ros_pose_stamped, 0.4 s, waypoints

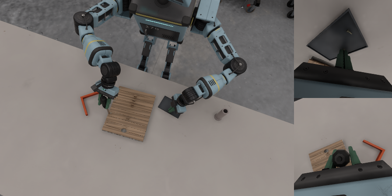R 710 -147 949, 54 -10 -84, -18 -98 0, 35. L 561 210 778, 16 -34 -93, 89 45 -1, 2. Base. Camera 1010 138 1811, -42 -8 -90, -28 96 5
right_pose: {position: {x: 0.7102, y: -0.1466, z: 0.9493}, orientation: {x: 0.954, y: -0.084, z: 0.286, w: 0.026}}
right_gripper: {position: 0.0349}
left_pose: {position: {x: 0.5609, y: 0.2098, z: 0.7779}, orientation: {x: 0.515, y: 0.836, z: -0.102, w: 0.160}}
left_gripper: {position: 0.0016}
base: {forward: 0.0000, left: 0.0000, turn_left: 0.000}

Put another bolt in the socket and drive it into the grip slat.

right_pose: {position: {x: 0.7098, y: -0.1465, z: 0.9505}, orientation: {x: 0.954, y: -0.085, z: 0.286, w: 0.025}}
right_gripper: {position: 0.0001}
left_pose: {position: {x: 0.5604, y: 0.2103, z: 0.7978}, orientation: {x: 0.515, y: 0.836, z: -0.102, w: 0.160}}
left_gripper: {position: 0.0000}
base: {forward: 0.0001, left: 0.0002, turn_left: 0.000}
